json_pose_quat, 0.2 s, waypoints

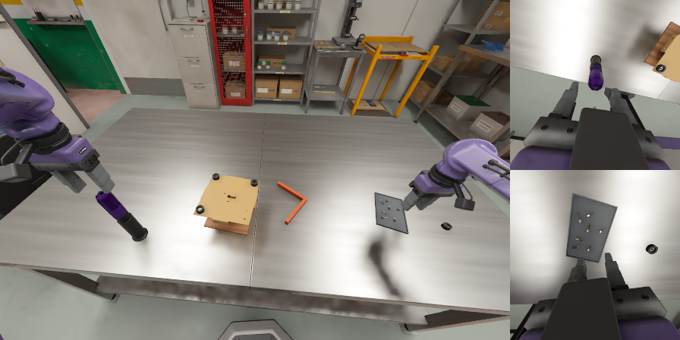R 446 -524 91, 1 1 -100, 0 -100 -1, 36. L 431 365 253, 0 0 -100, -6 -100 0, 60. Base. Head -3 45. Camera 131 -4 589, 71 -3 -71, -5 -100 0
{"right": {"position": [0.446, -0.524, 0.091], "rotation": [0.004, -1.000, -0.002, -0.005], "gripper": 0.036}, "left": {"position": [0.431, 0.365, 0.253], "rotation": [0.000, 0.999, -0.032, -0.001], "gripper": 0.060}, "base": [0.000, 0.000, 0.000], "head": [-0.046, 0.786]}

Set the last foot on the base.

{"right": {"position": [0.430, -0.594, 0.075], "rotation": [0.002, -1.000, -0.002, -0.001]}, "head": [-0.049, 0.786]}
